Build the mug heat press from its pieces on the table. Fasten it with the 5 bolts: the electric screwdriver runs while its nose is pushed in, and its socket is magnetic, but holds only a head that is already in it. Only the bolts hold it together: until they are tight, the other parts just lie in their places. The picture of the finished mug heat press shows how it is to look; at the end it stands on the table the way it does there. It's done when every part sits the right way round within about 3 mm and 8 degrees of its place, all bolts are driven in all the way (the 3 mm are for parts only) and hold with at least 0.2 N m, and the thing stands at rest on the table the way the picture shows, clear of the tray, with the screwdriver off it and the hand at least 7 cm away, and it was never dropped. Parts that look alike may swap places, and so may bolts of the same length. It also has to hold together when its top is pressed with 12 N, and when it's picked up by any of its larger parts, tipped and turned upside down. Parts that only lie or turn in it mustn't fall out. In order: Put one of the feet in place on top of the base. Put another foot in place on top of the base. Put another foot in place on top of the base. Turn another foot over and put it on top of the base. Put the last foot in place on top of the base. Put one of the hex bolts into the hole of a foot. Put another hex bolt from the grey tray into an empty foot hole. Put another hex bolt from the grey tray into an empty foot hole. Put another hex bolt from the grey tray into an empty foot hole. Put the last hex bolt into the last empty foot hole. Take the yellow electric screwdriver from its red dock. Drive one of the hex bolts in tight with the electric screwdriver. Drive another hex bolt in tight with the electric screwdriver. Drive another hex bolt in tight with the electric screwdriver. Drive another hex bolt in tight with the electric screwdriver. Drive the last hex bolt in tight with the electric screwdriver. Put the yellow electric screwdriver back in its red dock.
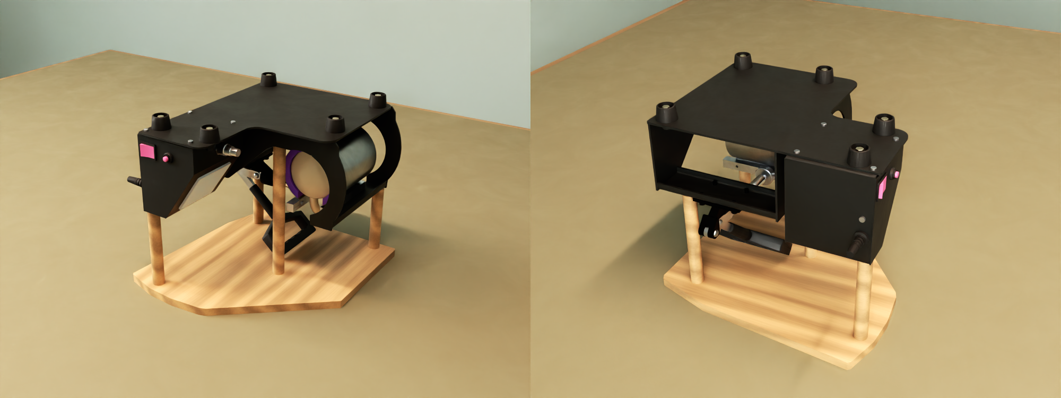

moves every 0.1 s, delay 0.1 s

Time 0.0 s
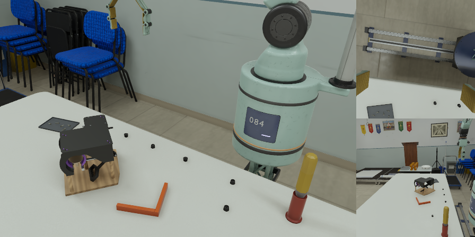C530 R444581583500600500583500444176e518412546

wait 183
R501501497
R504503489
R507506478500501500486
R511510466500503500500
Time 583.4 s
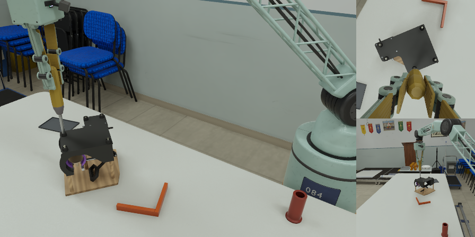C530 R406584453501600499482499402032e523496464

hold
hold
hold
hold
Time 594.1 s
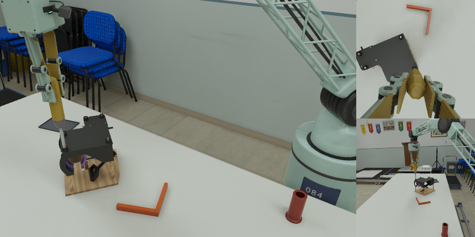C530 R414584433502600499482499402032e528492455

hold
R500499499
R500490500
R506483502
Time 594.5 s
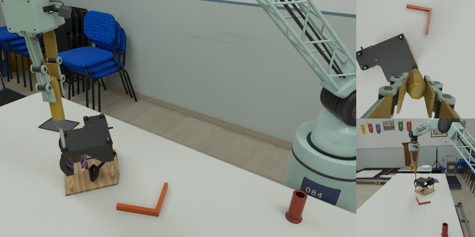C530 R414583433502600499482499402032e528492455

R517478507
R528481512
R537491516
R542498517
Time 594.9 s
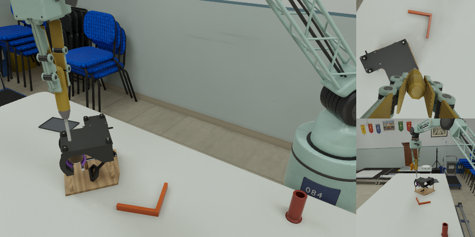C530 R422577437501600498482498402032e540481458

R542499517
R536498515
R527498512
R515499507
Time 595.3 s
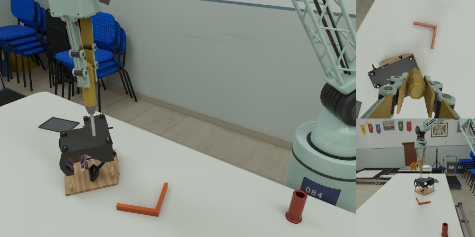C530 R438577444500600497482498402032e554470462

R506499503
hold
hold
hold
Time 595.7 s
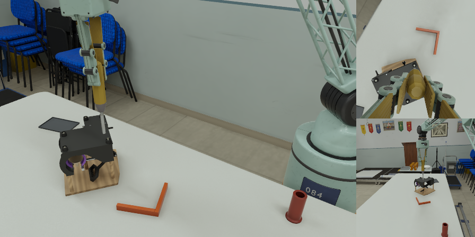C530 R441577445502600498482499402032e554470463

hold
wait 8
R502500499
R503501499
R504501499
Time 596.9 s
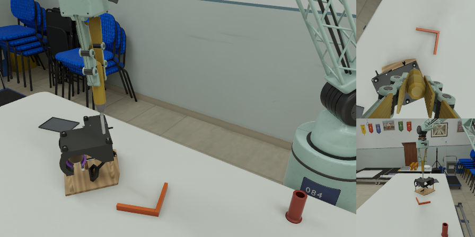C530 R442577445502600498482499402032e555470462

R504501500
R504502499
R503502499
R503502499
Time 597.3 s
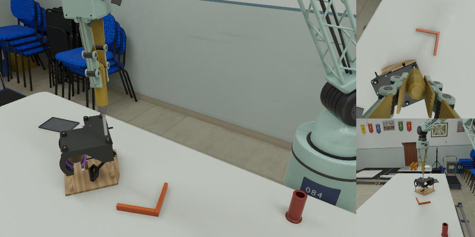C530 R443579445502600498482498402032e556469462

R503503500
R502504500
R501503500
R500503500
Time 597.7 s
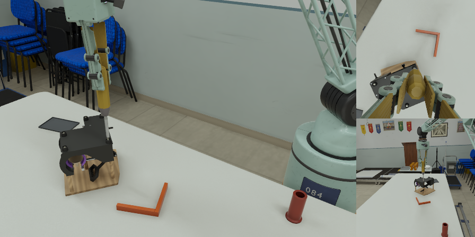C530 R444580444502600498482499402032e556469462

R500503500
R500503500
R500504500
R500506500
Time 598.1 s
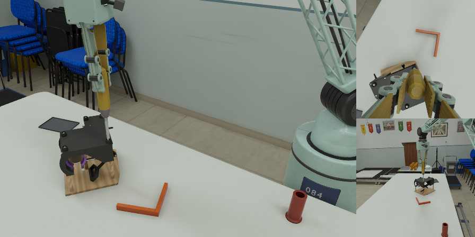C530 R444581444502600498482499402032e556469462

R500506500
R500505500
R501505500
hold
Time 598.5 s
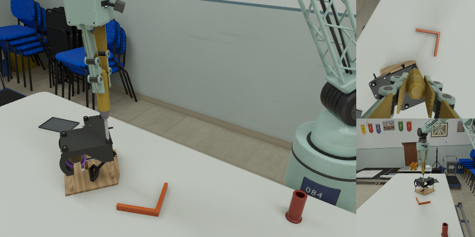C530 R444582445501600498482499402032e556469462

hold
hold
R500506501
hold
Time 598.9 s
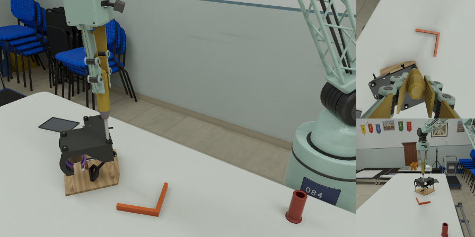C530 R444582444501600498482498402032e557468463

hold
hold
hold
hold
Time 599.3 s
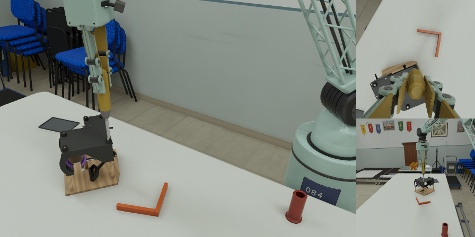C530 R444582444503600499482499402032e555469462

hold
hold
R501507499
hold
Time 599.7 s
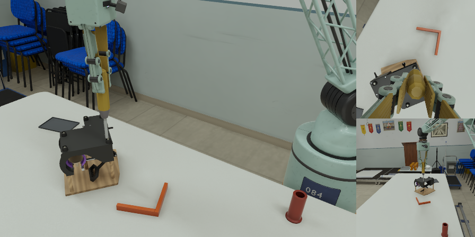C530 R444582445501600500481500402032e556469462

hold
R500499501500500500500
hold
hold
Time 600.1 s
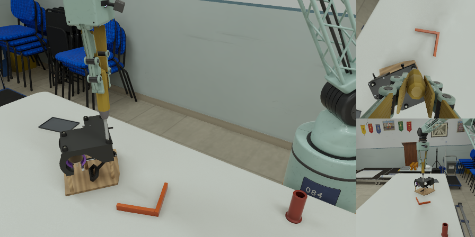C530 R444581445502600498482498402032e556469462

hold
hold
hold
hold
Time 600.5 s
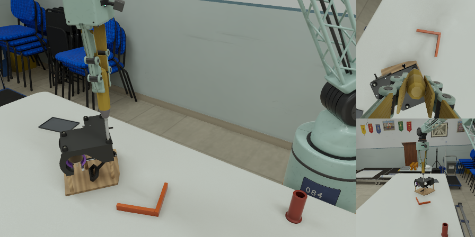C530 R444582444502600499482500402032e556469462

hold
R500502500499500500500
R500503501498500500500
R500504501
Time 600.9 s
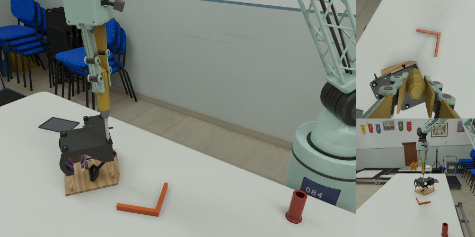C530 R444582445502600499482499402032e556469462

R500505500
hold
R500503499
hold
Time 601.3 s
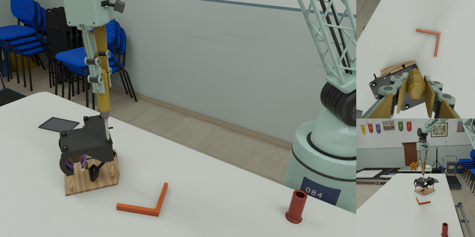C530 R444582445502600498482499402032e556469462

hold
hold
R500503500
hold
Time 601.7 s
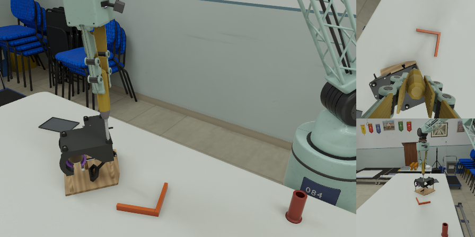C530 R444583445502600498482499402032e555469462

hold
hold
hold
hold
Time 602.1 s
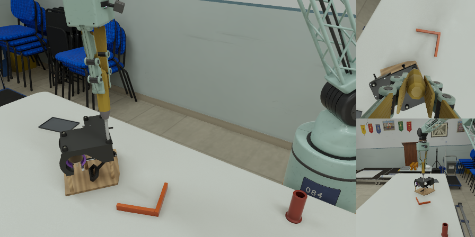C530 R444583445502600498482499402032e555469462

R500503499
hold
hold
hold
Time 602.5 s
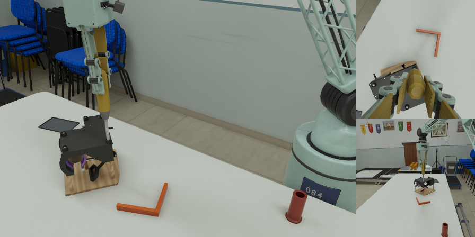C530 R444583445502600498482499402032e555469462

R501503500
hold
hold
hold
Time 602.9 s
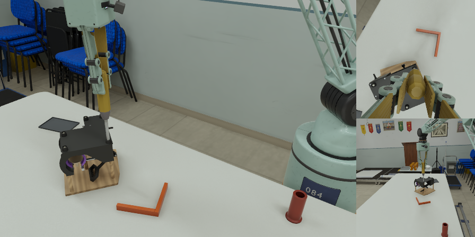C530 R444583445502600498482499402032e556469462

hold
hold
hold
hold
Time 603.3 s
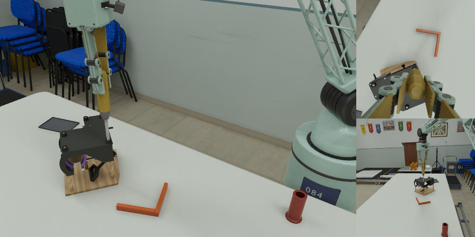C530 R444583445502600498482499402032e556469462

hold
R500503499
hold
hold
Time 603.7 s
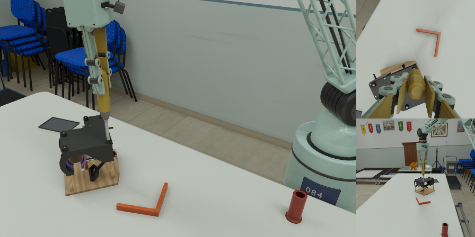C530 R444583445502600498482499402032e555469462

R500503500
hold
hold
hold
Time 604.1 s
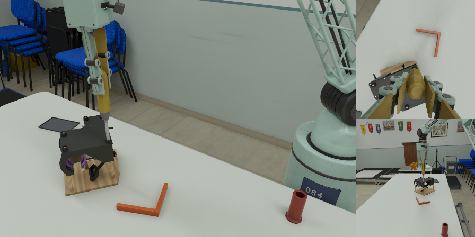C530 R444583445502600498482499402032e555469462

hold
hold
hold
hold
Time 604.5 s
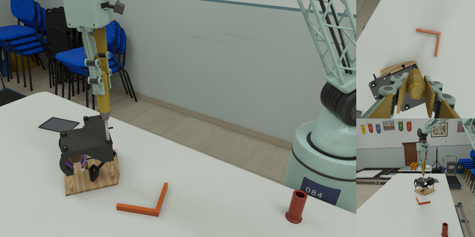C530 R444583445502600498482499402032e555469462

R501503499
hold
hold
R500503500
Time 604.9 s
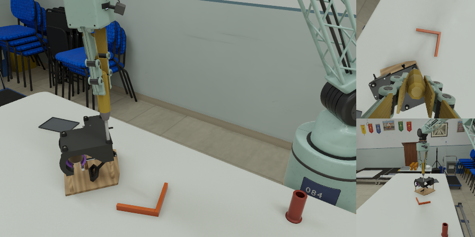C530 R444584445502600498482499402032e556469462

hold
hold
hold
hold
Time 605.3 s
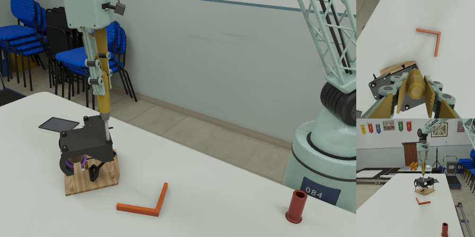C530 R444584445502600498483499402032e556469462

hold
hold
R500503499
hold
hold
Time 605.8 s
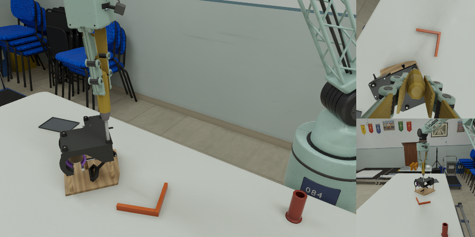C530 R444584445502600498482499402032e555469462

R500503500
hold
hold
hold
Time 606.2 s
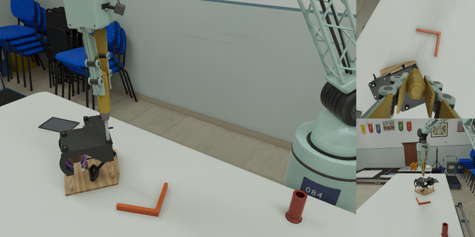C530 R444584445502600498482498402032e555469462

R500504499
hold
hold
hold
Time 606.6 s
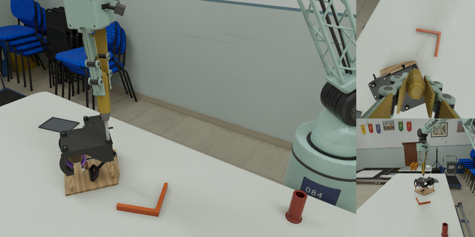C530 R444584445502600498482499402032e555469462

hold
hold
hold
hold
R500504500
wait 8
R500505499
hold
hold
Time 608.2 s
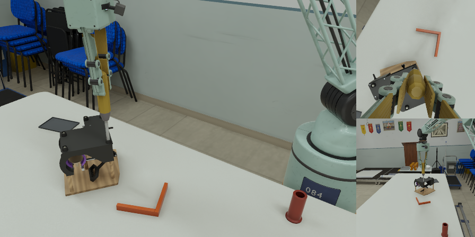C530 R444584445502600498482499402032e555469462

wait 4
R500501500
R500492500
R500483500
R501477499
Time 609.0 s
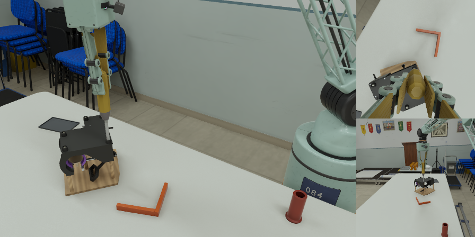C530 R444582445503600498482498402032e556469463

R500478500
R500488500
hold
hold
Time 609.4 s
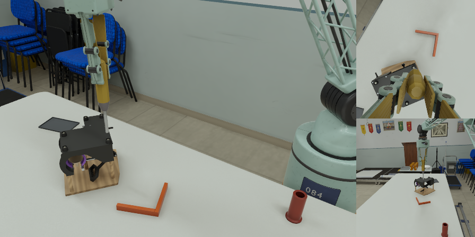C530 R444576445502600497482498402032e557468463

hold
hold
R500497500
R500492500
R500490500
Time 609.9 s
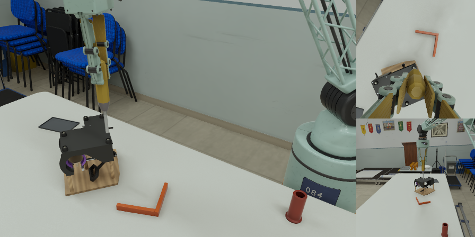C530 R444575445502600497482498402032e557468463

hold
hold
hold
hold
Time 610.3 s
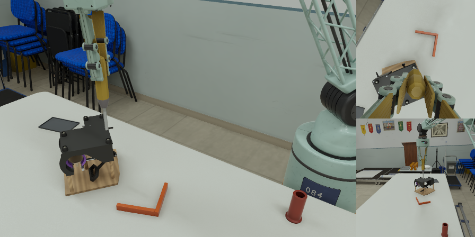C530 R444573445502600497482498402032e557468463

B500501500
B500506500
B501515500
R501498500 B501525500
B500535500
